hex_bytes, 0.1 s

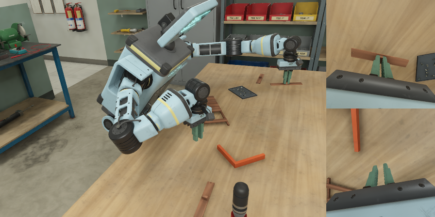R 95 608 884, 0 100 0, -78 0 -63, 17. L 632 596 1344, 0 100 0, -100 0 9, 7. Base. Camera 674, -3 47 88, 100 7 0

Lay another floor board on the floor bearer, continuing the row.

800800800800800800D94800800800800800800FFF7FF739800
